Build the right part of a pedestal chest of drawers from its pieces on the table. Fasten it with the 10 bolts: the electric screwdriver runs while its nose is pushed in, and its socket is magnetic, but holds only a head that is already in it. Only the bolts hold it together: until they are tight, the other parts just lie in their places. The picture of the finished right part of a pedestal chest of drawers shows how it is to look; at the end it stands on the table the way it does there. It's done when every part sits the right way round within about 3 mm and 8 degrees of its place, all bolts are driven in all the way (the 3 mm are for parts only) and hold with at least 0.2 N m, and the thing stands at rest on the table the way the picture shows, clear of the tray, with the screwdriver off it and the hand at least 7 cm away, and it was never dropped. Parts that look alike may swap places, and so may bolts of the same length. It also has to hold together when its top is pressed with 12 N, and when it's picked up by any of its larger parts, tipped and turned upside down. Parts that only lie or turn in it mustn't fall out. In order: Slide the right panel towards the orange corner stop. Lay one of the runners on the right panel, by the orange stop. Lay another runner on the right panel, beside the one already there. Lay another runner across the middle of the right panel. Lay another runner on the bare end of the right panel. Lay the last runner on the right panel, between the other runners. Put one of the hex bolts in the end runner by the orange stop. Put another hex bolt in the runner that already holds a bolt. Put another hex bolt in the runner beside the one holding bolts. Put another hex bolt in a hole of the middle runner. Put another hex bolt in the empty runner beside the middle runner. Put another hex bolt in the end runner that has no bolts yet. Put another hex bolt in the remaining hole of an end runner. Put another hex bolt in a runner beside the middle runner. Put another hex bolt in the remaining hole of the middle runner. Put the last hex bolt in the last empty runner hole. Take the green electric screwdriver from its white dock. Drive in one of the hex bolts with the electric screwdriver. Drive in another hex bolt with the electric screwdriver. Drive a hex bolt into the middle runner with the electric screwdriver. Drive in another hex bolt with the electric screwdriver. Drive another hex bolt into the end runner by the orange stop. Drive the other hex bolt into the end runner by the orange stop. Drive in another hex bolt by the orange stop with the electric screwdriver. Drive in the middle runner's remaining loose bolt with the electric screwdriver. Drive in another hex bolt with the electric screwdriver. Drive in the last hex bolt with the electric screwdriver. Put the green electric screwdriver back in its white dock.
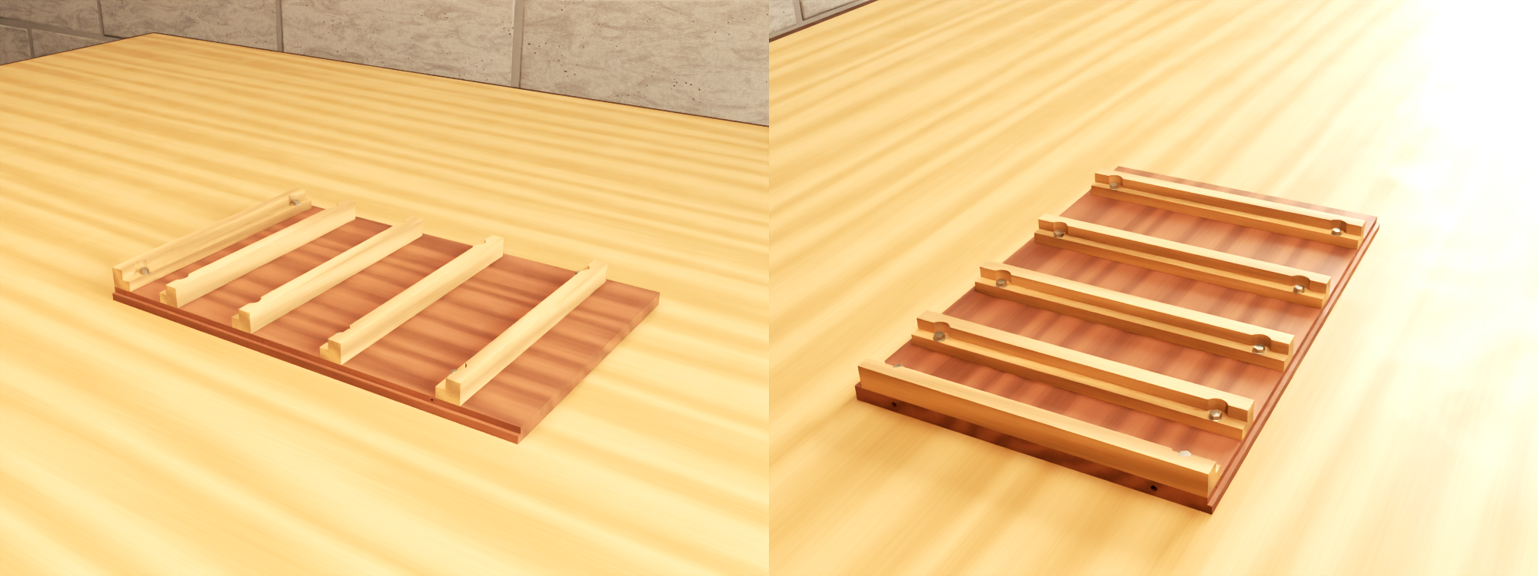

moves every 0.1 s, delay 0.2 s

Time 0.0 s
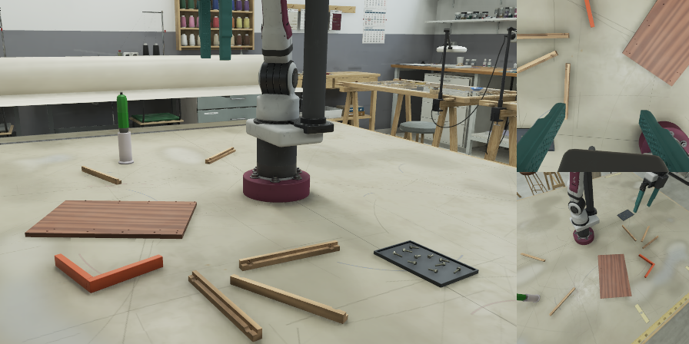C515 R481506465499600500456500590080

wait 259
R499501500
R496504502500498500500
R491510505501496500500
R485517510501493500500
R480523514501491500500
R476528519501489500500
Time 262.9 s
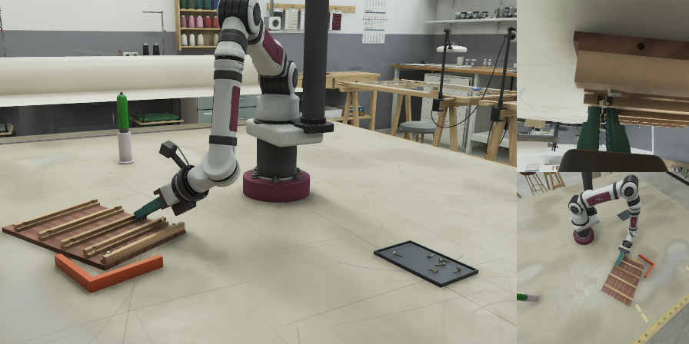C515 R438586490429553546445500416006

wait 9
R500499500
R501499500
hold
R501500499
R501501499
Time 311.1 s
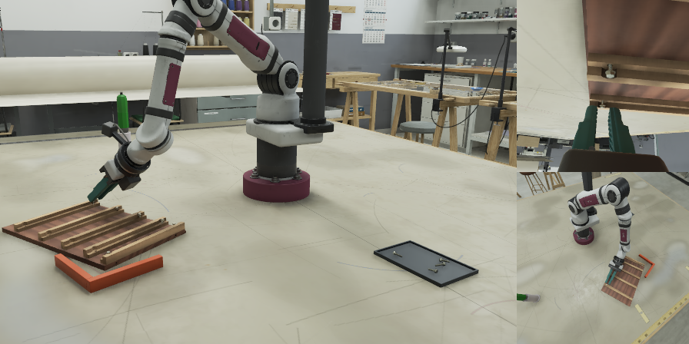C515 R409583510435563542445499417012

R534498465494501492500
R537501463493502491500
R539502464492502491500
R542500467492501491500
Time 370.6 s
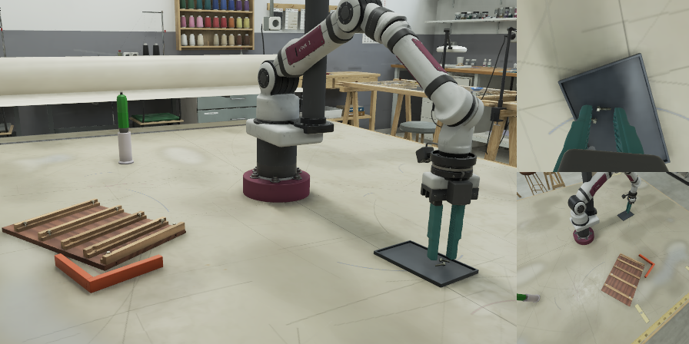C515 R578587441500600500401500487023

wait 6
R500501500
R500501501
R500503501
R500506501
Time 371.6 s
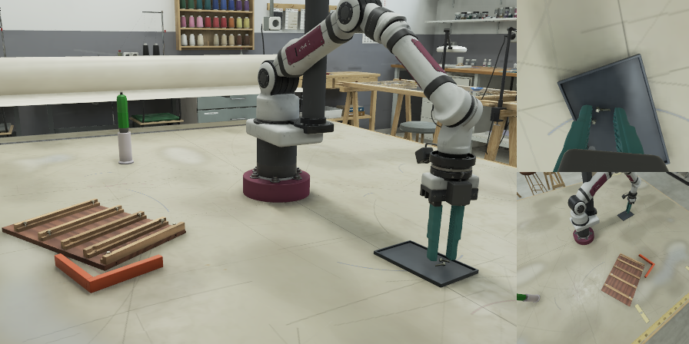C515 R578588441500600500401500487023

R500507500
R500506499
R500505499
R499503500
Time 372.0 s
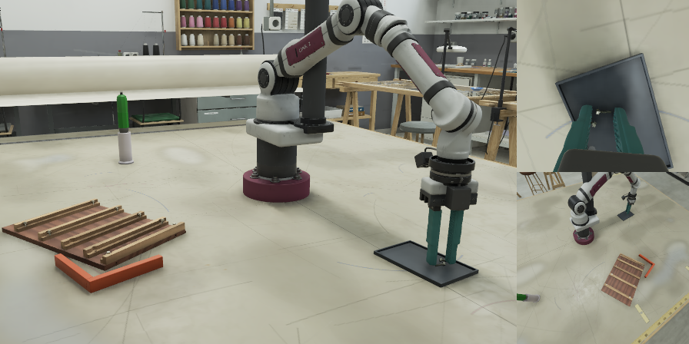C515 R578590441500600500401500487023

hold
hold
R500500500500500500477
hold
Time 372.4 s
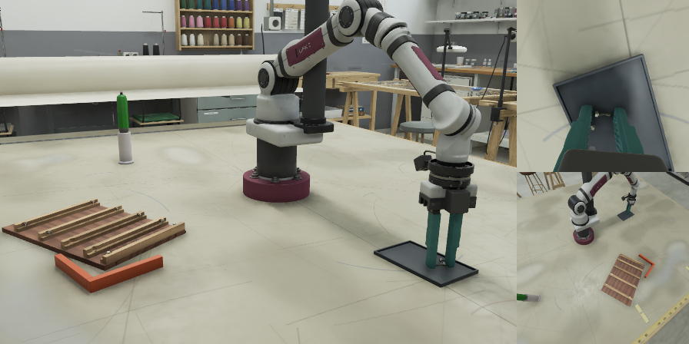C515 R578591441500600500401500487023

hold
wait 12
R500498500
R500496500
R500496499
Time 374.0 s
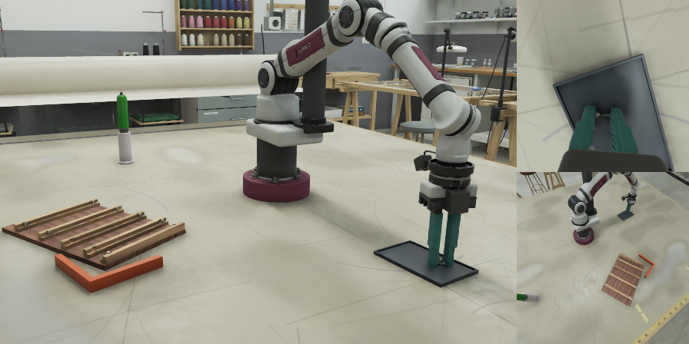C515 R578591441500600500401500487016

R501497497
R501498496
R500501496
R500503497
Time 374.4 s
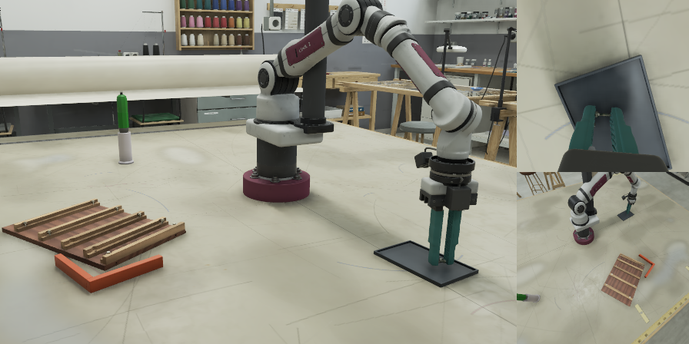C515 R578589440500600500401500487016

R501504499
R500503500
R500502500
hold
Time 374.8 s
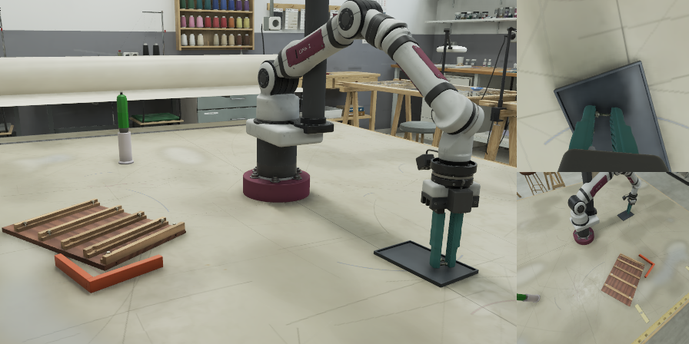C515 R578590439500600500401500487016

hold
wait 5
R500500500500500500514
R500500500500500500507
hold
